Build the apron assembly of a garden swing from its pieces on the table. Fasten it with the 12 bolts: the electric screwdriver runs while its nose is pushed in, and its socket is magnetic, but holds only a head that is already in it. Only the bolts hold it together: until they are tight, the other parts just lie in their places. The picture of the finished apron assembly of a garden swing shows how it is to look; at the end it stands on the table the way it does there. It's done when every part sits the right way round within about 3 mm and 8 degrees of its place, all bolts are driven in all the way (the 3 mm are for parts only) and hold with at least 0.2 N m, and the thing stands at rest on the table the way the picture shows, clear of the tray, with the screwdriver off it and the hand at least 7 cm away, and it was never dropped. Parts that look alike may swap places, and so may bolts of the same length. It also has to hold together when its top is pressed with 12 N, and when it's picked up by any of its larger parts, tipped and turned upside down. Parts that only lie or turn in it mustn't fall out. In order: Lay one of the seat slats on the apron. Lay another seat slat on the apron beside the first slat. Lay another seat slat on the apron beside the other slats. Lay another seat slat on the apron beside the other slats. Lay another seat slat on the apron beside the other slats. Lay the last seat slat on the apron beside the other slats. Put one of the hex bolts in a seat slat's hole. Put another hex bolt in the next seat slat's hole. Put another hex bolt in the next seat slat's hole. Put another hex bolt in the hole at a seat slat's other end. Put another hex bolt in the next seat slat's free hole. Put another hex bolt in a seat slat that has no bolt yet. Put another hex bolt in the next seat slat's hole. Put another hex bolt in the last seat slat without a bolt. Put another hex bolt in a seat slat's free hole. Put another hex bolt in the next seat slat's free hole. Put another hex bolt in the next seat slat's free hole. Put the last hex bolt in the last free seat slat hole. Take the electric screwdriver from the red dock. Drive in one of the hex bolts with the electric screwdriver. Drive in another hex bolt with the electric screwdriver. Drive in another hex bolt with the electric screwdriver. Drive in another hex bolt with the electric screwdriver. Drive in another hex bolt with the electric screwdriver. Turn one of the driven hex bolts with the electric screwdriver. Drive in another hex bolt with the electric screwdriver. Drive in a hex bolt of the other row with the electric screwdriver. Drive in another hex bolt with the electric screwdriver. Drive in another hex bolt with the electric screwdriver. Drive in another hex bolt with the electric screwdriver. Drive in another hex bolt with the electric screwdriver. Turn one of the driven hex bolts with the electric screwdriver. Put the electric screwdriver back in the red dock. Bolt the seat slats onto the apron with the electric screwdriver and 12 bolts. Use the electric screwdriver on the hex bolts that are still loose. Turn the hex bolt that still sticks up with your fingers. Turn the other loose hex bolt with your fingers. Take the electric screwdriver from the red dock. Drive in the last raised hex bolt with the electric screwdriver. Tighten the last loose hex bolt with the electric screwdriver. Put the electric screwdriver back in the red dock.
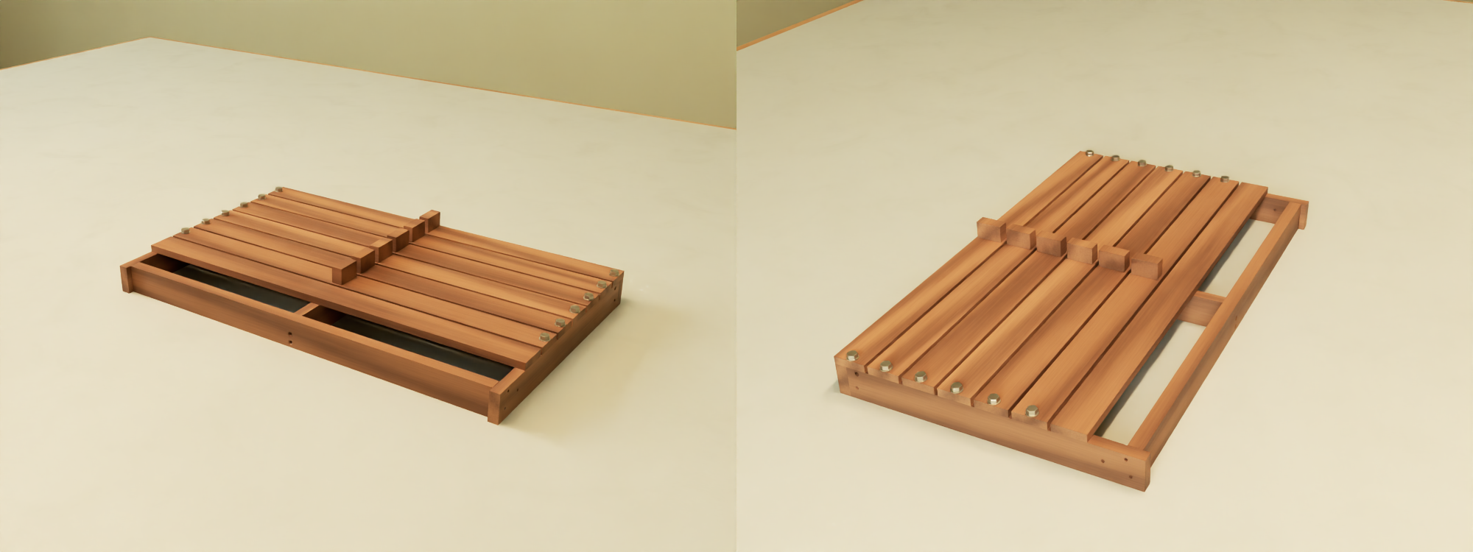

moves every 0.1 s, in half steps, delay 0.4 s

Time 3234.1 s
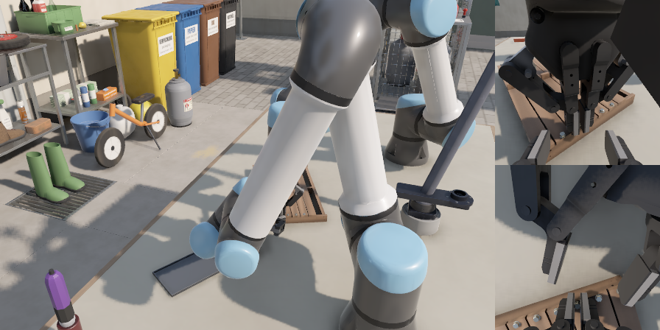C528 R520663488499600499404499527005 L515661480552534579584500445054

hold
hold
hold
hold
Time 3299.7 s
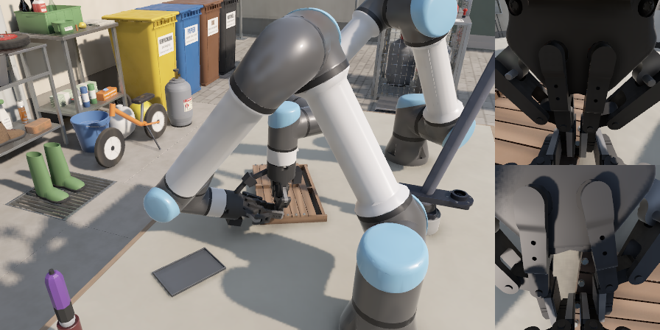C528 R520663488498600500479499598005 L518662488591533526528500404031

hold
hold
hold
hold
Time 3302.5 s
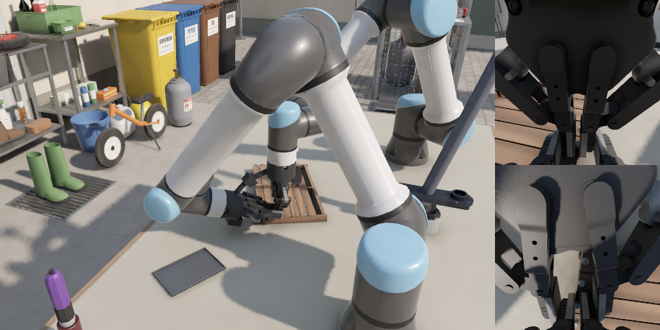C528 R520663488498600500478499598005 L518662488590533526528500404031

hold
hold
hold
hold
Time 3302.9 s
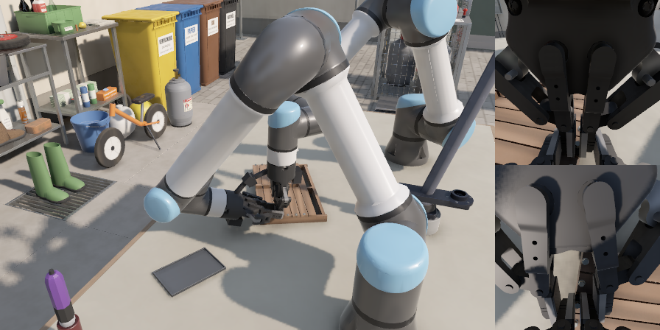C528 R520663488498600500478499598005 L518662488590533526528500404031

hold
R510542501501496497500
hold
hold
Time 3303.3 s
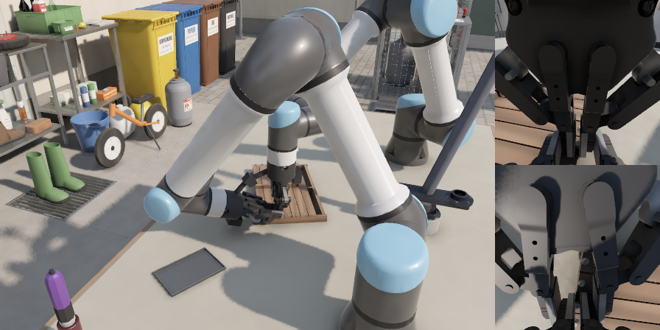C528 R520663488498600500478499598005 L518662488590534526528500404031

R510542501501496497500
hold
hold
hold
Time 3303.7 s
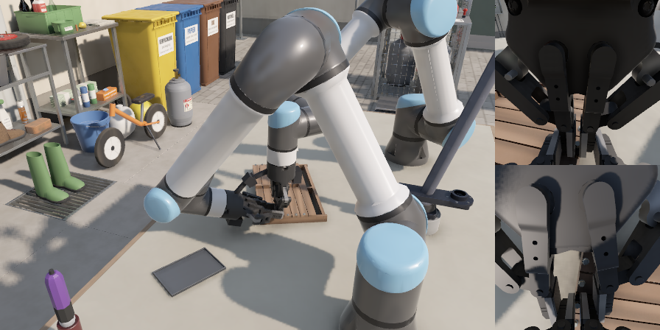C528 R520663488498600500478499598005 L518662488590533526528500404031

hold
hold
hold
hold
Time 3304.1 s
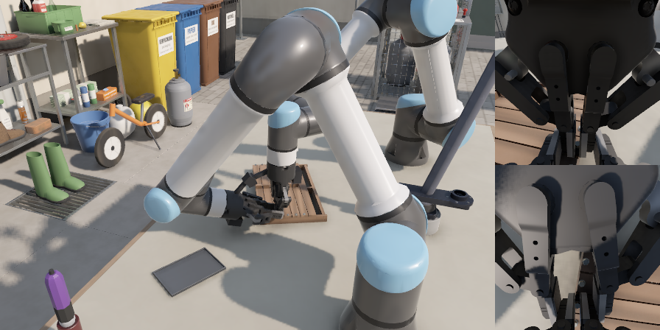C528 R520663488498600500478499597005 L518662488590533527528500404031

hold
hold
hold
hold
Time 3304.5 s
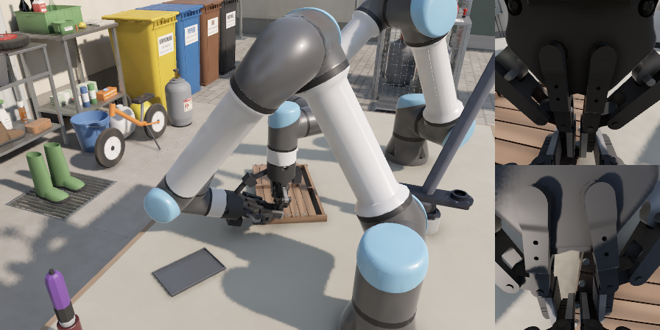C528 R520663488498600500477499597005 L518662488590534526528500404031

hold
hold
hold
hold
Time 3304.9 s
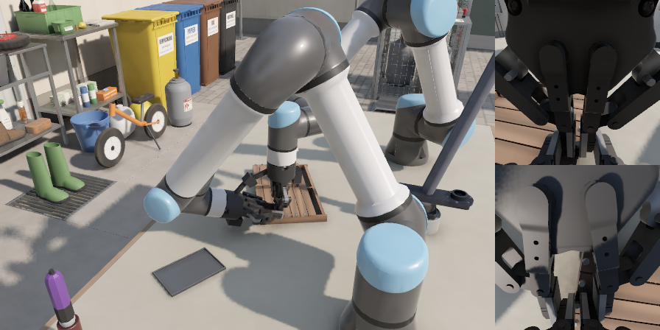C528 R520663488498600500477499597005 L518662488590534526528500404030

hold
hold
hold
hold
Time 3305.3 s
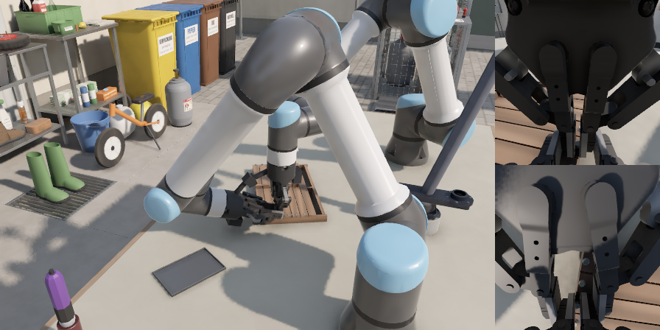C528 R520663488498600500477499597005 L518662488590533526528500404030

hold
hold
hold
hold
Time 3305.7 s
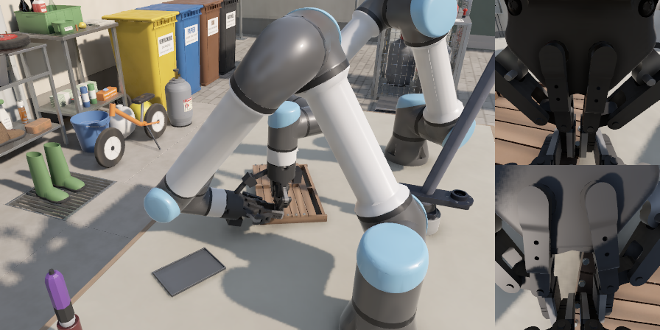C528 R520663488498600500477499597005 L518662488590533526528500404030

hold
hold
hold
hold
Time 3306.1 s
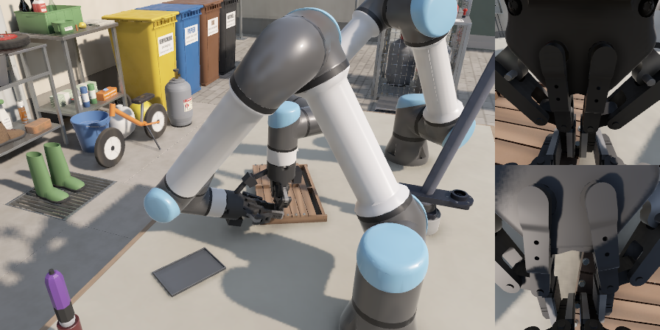C528 R520663488498600500477499597005 L518662488590533526528500404030

hold
hold
hold
hold
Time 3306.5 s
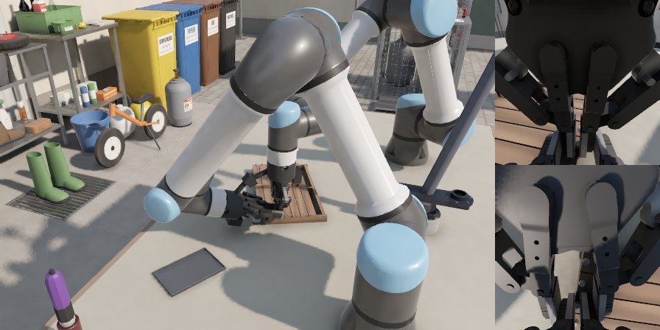C528 R520663488498600500477499597005 L518662488590533526528500404030

R510542501500496496500
R510542501500492496500
R510542501501492497500
R510540501501492497500
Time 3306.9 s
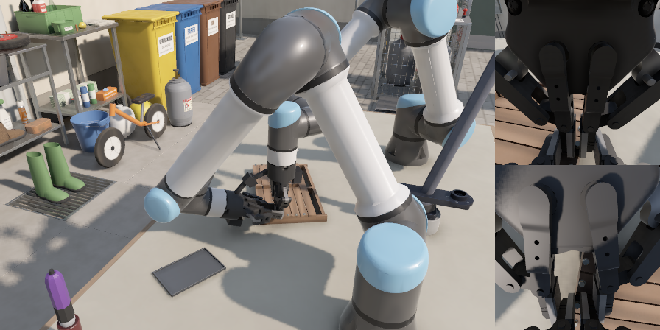C528 R520663488498600500477499597005 L518662488591533526528500404030

R510540501501492497500
hold
hold
hold
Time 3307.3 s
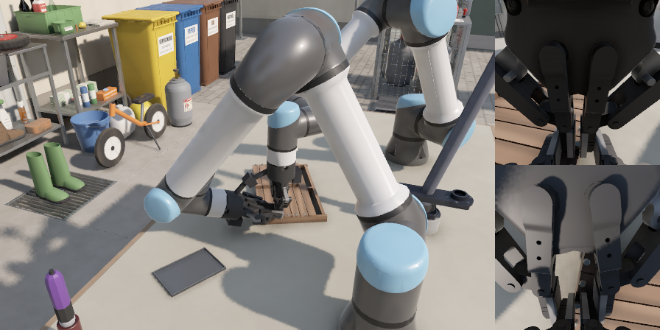C528 R520663488498600500475499597005 L518662488590533527528500404030

hold
hold
hold
hold
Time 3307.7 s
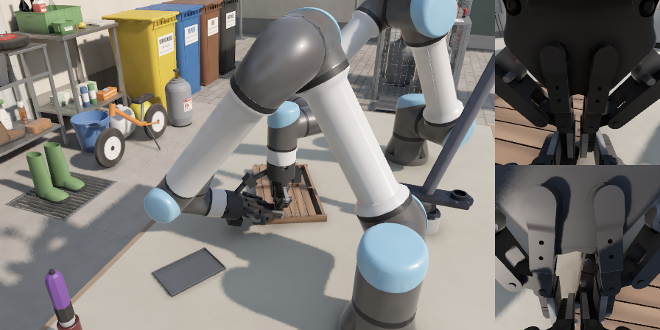C528 R520663488498600500473499596005 L518662488590533527528500404030

hold
R510542501
hold
hold
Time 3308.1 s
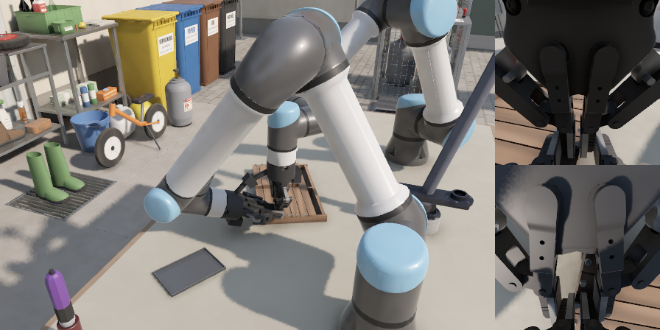C528 R520663488498600500473499596005 L518662488590533526528500404030

hold
hold
hold
hold
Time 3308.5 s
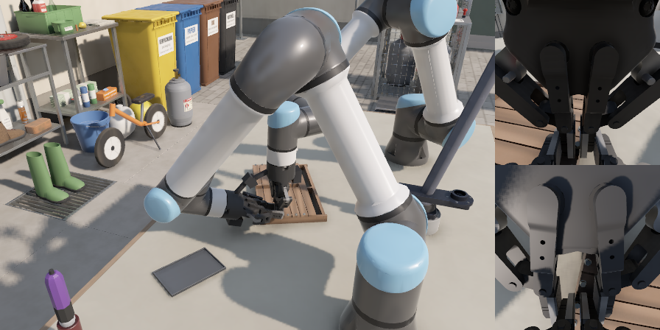C528 R520663488498600500473499596005 L518662488590533526528500404030

hold
hold
hold
hold
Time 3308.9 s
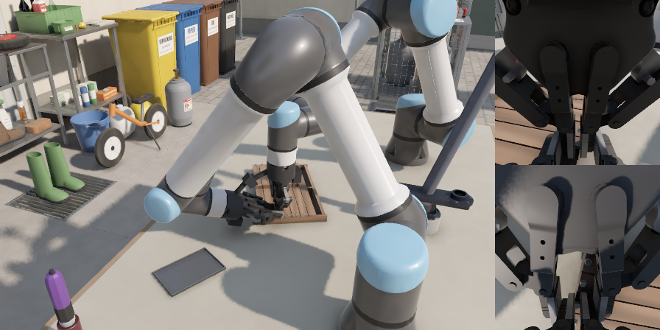C528 R520663488498600500473499596005 L518662488590533526528500404030

hold
hold
hold
hold
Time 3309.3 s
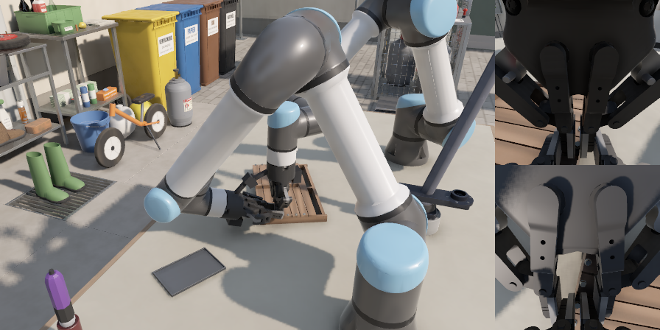C528 R520663488498600500473499596005 L518662488590533526528500404030

hold
hold
hold
hold
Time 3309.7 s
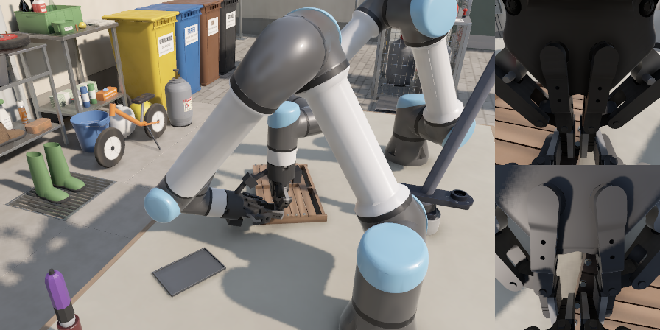C528 R520663488498600500473499596005 L518662488590534526528500404030

hold
hold
hold
hold
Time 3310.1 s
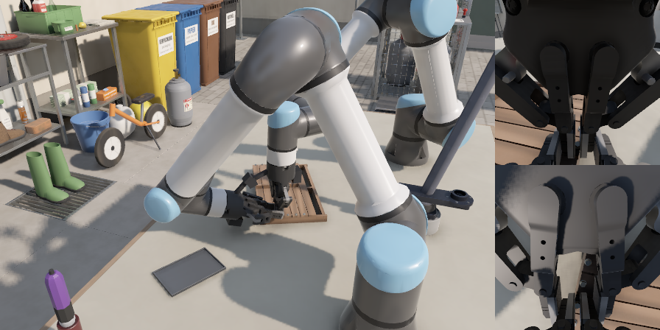C528 R520663488498600500473499596005 L518662488590533526528500404030

R510542501501494497500
R510540501501482497500
R510540501501470497500
R510542501501466497500
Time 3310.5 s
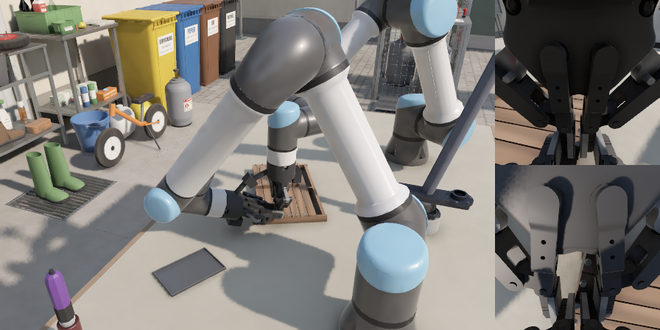C528 R520663488498600500472499596005 L518662488591533526528500404030

R510542501501470497500
R510542501501480497500
hold
hold
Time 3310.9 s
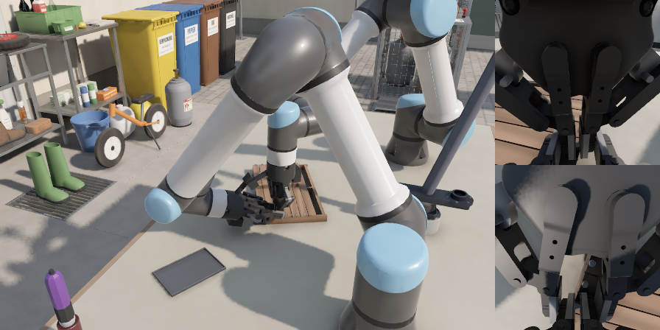C528 R520663488498600500459499591005 L518662488590534527529500404032

hold
hold
hold
hold
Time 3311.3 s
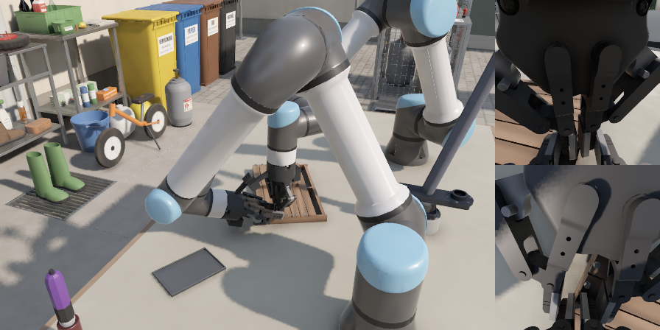C528 R520663488498600500454500589005 L518662488590534528529500404033

hold
hold
hold
hold
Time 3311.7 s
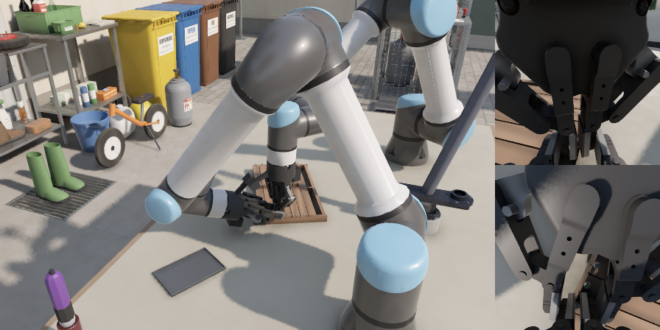C528 R520663488498600500453500589005 L518662488590534528529500404033

hold
hold
hold
hold
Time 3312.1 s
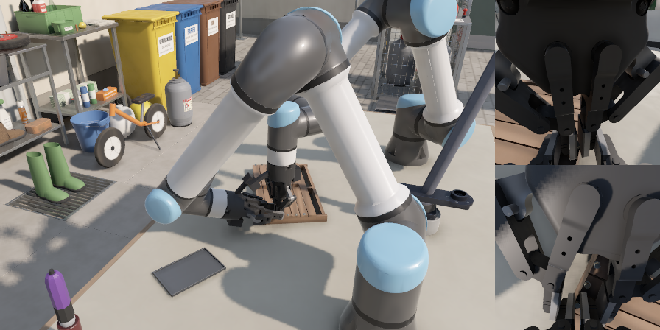C528 R520663488498600499453500588005 L518662488590534528529500404033

hold
hold
hold
hold
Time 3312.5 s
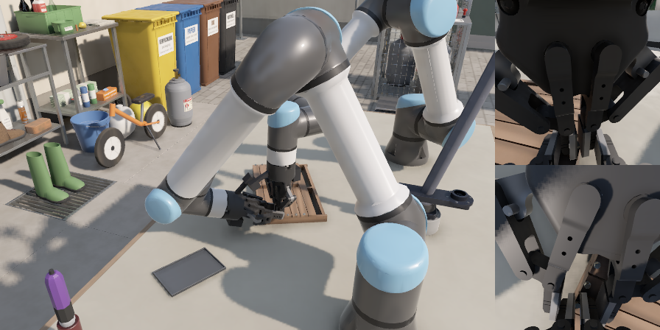C528 R520663488498600500453500588005 L518662488590534527529500404033

hold
hold
hold
hold
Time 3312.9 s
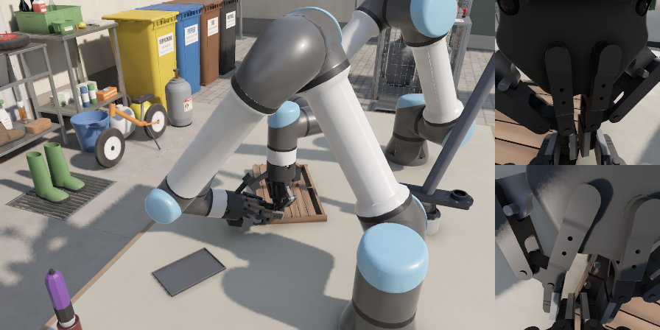C528 R520663488498600500453500588005 L518662488590534527529500404033

hold
hold
hold
hold
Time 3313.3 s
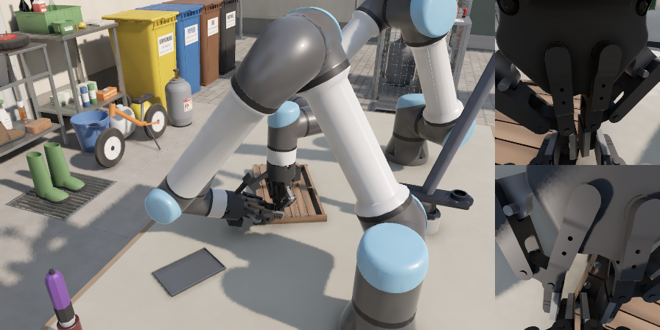C528 R520663488498600500453500588005 L518662488590534527529500404033

hold
hold
hold
hold
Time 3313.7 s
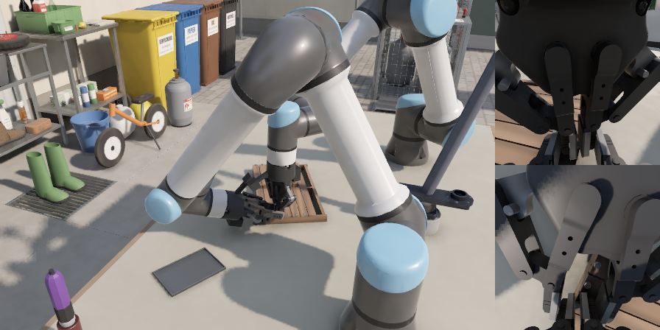C528 R520663488498600500453500588005 L518662488590534527529500404033

hold
hold
hold
hold
